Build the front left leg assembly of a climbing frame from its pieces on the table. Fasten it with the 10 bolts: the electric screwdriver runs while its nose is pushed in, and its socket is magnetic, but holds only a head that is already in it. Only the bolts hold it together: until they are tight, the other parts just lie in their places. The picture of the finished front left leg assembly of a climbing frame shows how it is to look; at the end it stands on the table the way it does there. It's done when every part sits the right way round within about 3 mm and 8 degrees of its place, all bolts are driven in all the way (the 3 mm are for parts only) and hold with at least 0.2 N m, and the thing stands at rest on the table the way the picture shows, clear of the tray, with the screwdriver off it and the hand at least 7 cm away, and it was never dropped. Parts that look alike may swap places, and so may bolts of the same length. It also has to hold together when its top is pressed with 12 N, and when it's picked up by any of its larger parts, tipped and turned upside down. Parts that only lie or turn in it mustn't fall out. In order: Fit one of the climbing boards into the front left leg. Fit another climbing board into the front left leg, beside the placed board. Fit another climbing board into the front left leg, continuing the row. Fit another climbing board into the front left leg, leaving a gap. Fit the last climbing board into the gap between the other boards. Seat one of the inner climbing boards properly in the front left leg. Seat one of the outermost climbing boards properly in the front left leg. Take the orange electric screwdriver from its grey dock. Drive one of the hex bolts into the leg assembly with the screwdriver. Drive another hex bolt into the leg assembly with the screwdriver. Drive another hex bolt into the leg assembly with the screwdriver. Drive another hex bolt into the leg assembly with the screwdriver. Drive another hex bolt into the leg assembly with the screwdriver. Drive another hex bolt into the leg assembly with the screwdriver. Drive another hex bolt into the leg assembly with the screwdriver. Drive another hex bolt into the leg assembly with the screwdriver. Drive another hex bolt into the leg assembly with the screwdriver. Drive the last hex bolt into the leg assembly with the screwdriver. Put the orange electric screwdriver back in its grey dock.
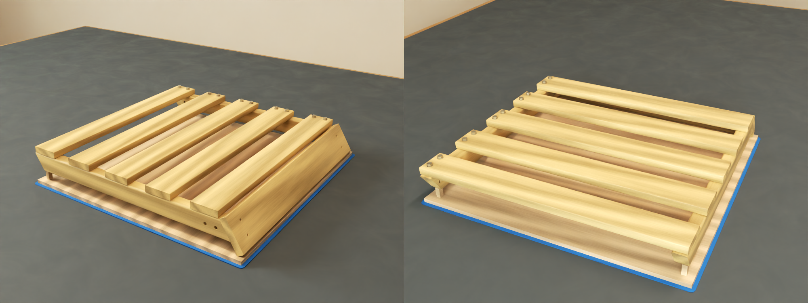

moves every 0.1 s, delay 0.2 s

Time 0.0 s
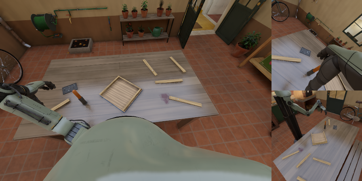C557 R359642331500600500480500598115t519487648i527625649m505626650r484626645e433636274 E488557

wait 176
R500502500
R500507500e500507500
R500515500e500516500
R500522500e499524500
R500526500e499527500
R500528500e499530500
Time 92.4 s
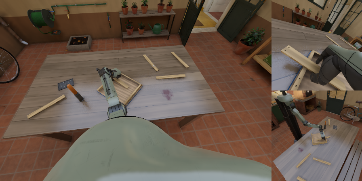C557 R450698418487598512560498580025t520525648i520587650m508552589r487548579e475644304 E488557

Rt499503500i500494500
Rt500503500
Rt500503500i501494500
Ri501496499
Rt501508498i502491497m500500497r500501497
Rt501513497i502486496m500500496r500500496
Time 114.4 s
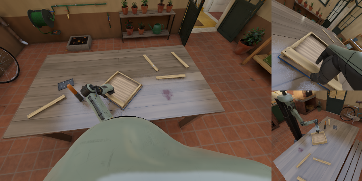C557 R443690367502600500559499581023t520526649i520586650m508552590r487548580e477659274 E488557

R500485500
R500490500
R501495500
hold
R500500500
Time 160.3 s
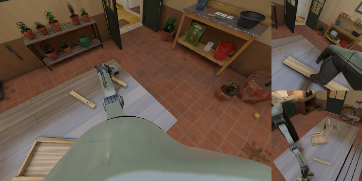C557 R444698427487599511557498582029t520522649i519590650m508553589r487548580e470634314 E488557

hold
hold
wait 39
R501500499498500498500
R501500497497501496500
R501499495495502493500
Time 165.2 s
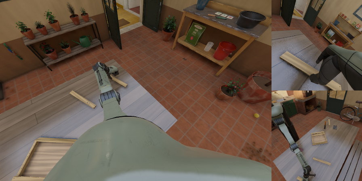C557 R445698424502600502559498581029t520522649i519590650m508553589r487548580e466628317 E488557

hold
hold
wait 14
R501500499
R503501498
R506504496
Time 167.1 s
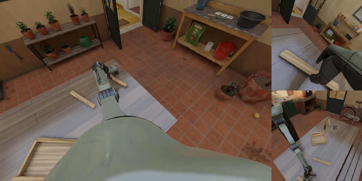C557 R445698423505600500559497580029t520522649i519590650m508553589r487548580e464625319 E488557

R509508493
R509510492
R508512494
R505512497
R502512498
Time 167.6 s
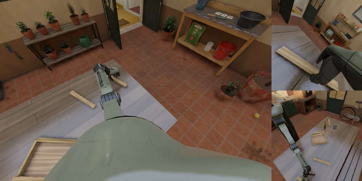C557 R449701420505600500559497580029t520522649i519590650m508553589r487548580e467631315 E488557

R501509500
R500505500
R500503500
hold
R500503500500500500500t501501500
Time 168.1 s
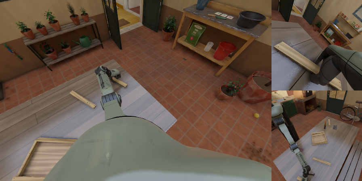C557 R450705420504600500559497580030t519522649i519590650m508553589r487548580e467631316 E488557

Rt501504500i500498500
R501503499500500500500t501506500i500495500
Ri500495500
R501503500t501506500i501495500
Ri501495500
Rt501506500i501495500
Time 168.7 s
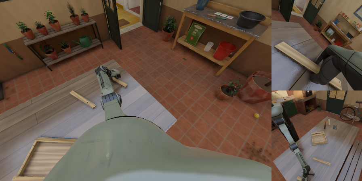C557 R450705420504600499559498581026t519524649i520586650m508553589r487548580e468631316 E488557

Rt501507500i500495500
Ri499500500
Rt501508499
Rt501508499
Rt501508499
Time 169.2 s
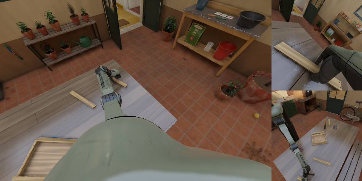C557 R450705420503600499559498581021t519527650i520581650m508553589r487548580e468631316 E488557

Rt501506499i501495499
Rt501510498i501490498m500500497r500500497
Rt501515496i502485496m500500496r500500496
Rt502516496
Rm500500496r500500497
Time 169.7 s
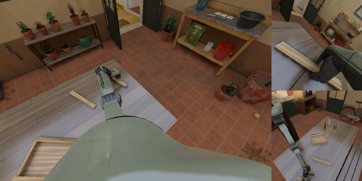C557 R450705420504600499559498581018t519529649i520580650m508553589r487548579e468631316 E488557

Ri502488497m500500496r500500497
Rm500500496r500500497
Rm500500496r500501497
R501502500m500500496r500501497
R501501500r500501497
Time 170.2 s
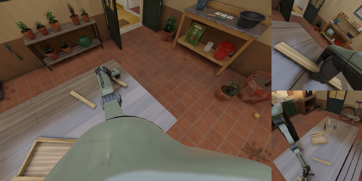C557 R450706420504600499559498581017t519530649i521579650m508553582r487548573e468631316 E488557

R501497500m500500497r500501497
R501491500m500501497
R500486500t502516497r500501498
R500485500r500502499
R500487500
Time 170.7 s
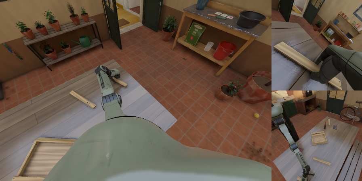C557 R450704419504600500559498580017t519530649i521579650m508553577r487550569e468632314 E488557

R500491500
R500495500
hold
hold
hold
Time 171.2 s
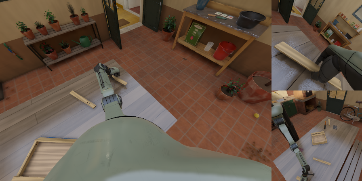C557 R450698419504600500559498580017t519531649i521580650m508554576r487552568e468633314 E488557

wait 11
E507499
E528497
E559494
E592490
E619487
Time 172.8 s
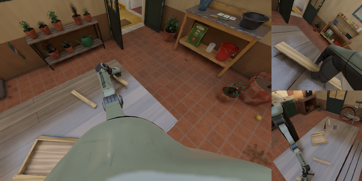C557 R462698422504600499564498576017t519531649i521580650m508554576r487552568e474633316 E491556

E636485
E641485
E632486
E612488
E581491
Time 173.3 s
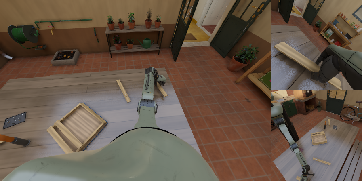C553 R588700406503600497598498520017t519531649i521580650m508554576r487552568e531634315 E530552

hold
hold
hold
hold
hold
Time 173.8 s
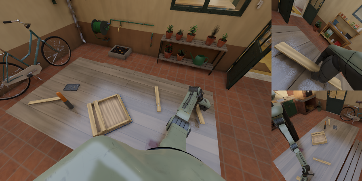C550 R643700365502600496599498485017t519531649i521580650m508554576r487552568e558635299 E550550

hold
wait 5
R498499500500498500500
R493498500500496500500
R485497499500492500500
R476496499500488500500
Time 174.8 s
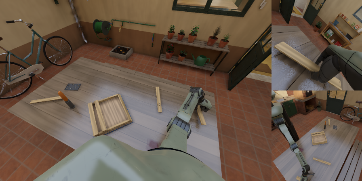C550 R642700365502600496599498488016t520531649i521580650m508554576r487552568e557637298 E550550

R469494498500484501500
R464493498500481501500
R460493498500479501500
R455494499500477501500
R451494501500475501500
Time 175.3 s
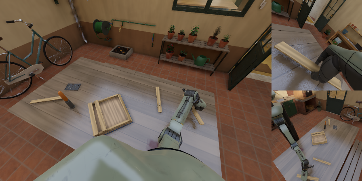C550 R625696364502600497598498519016t520531649i521580650m508554576r487552568e544651286 E550550

R450493501500474501500
R450493500500474501500
R449495500500474501500
R449496500500474502500
R450495500500474502500
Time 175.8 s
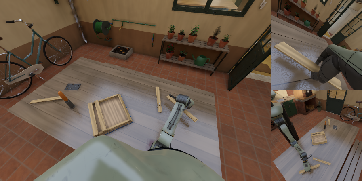C550 R597693365503600498578499563016t520531649i521580650m508554576r487552568e531661272 E550550

R451494500500474501500
R451494499499474501500
R452495498499474502500
R451496498500473502500
R450496498500473502500
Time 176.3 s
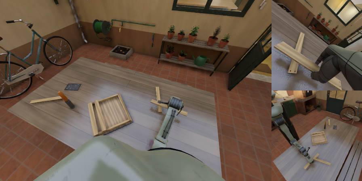C550 R570690364503600498539500592016t520531649i521580650m508554576r487552568e524665263 E550550

R449496499500474502500
R450496500500474502500
R449497499499473502500
R449497499499474502500
R449498500500474502500
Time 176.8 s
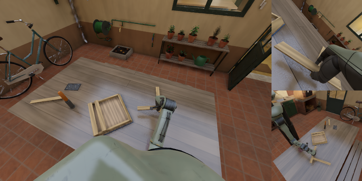C550 R542688363503600500489501599016t520531649i521580650m508554576r487552568e520666260 E550550

R448498501500474502500
R448499501499473502500
R449499501499473502500
R450499501500474502500
R450499500500474501500
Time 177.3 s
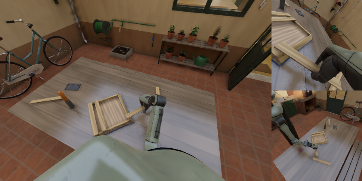C550 R513687363502600500442501582016t520531649i521580650m508554576r487552568e517665264 E550550

R450500499499474501500
R450501500499474502500
R450502501500474502500
R450501501500474502500
R450501500499474501500
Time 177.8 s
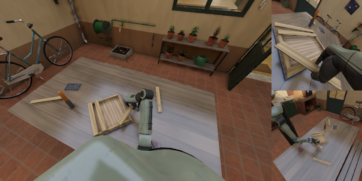C550 R488687363501600500413501549016t520531649i521580650m508554576r487552568e514663271 E550550

R450502498499474501500
R449502498500474502500
R450502499500474501500
R450503499500474501500
R451504499499475501500
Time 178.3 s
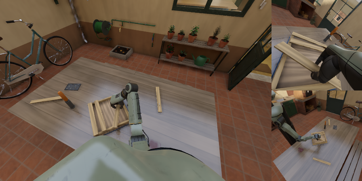C550 R457688361500600500400500496016t520531649i521580650m508554576r487552568e503656286 E550550

R458505499499479501500
R468506499500484501500
R481506499500490501500
R492504500500495501500
R498502500
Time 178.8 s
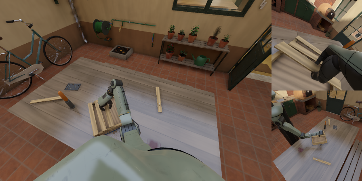C550 R438692360500600499408499461016t520531649i521580650m508554576r487552568e493648297 E550550

hold
R500500500
hold
hold
hold
hold
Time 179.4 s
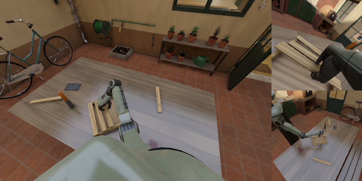C550 R437692360499600499409499460016t520531649i521580650m508554576r487552568e492648297 E550550

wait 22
Rt501514497
R500502499t501512497i501489497
R500505499501500501500t501510498i501491498
R500509498t501509498
R500512498i501492498
R500511499t500508498
R500507500
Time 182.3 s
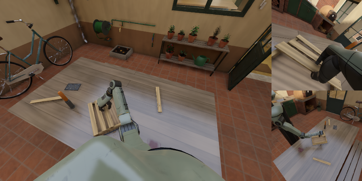C550 R437694360498600499409498460017t520531649i520580650m508554576r487552568e492649296 E550550

R500504500i501493499
R500502500m500500501r500499500
Rt501507499
hold
Ri501495499r500500501
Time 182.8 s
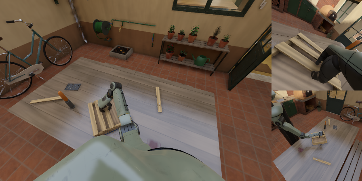C550 R436698360498600500409498460013t519534648i521578650m508554577r487551568e492649296 E550550

Ri501494499m500500501
hold
Rt500506499
hold
hold
Ri501493499
hold
hold
Rt501508499
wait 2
Ri501492498
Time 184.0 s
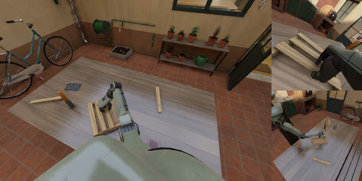C550 R436698360498600500409498460013t519534649i521577651m508554578r487551569e492649296 E550550

Rt501508498
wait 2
Rt500509498
Rt500507499i500493499m500499501r500499501
Rt500503499i500498499m500499502r500499502
Rt501500500i500501500m500499503r500499502
Rt500499500r500500502
Rt500498500i500502500m500500502r500500502
Rt500498500i500502500
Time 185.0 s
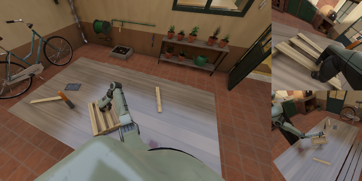C550 R437698360498600499409498460014t520533649i521579651m508553580r487550571e492649296 E550550

Rt500497500i499503500m500500502r500499502
Rt500495500i499505500m500499504r500499504
Rm499499506r500499505
Rm499500505r500499505
hold
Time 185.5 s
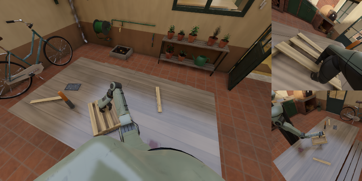C550 R437698360498600499409498460021t519528649i520584651m508552584r487549575e493649296 E550550

Rm500500502r500499502
Rr500500501
Rr500500501
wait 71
R500498500
R501496500
R501493500
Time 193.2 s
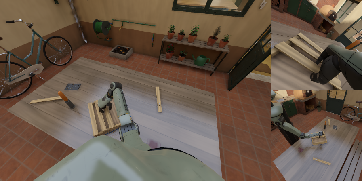C550 R437698360498600499409498460023t519526649i520585651m508552589r487548580e493649296 E550550

R500490499
R500487500
R500487500
R500490500
R500493500
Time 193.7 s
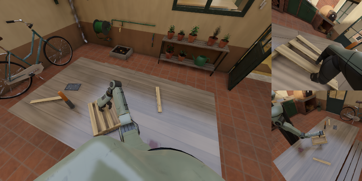C550 R437693360498600500409498460023t519526649i520585651m508552589r487548580e492649296 E550550

hold
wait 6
Ri499501500
Rt500496501i499506501
Rt500484502i499519501
Rt500473501i500527500
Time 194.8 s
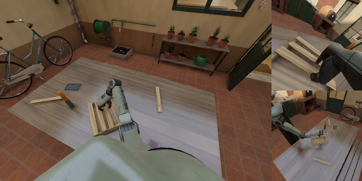C550 R437691360498600499409498460023t519526649i520586651m508552589r487548580e492648297 E550550

Rt501469498i501532497
Rt501475497
Rt500486497
hold
hold
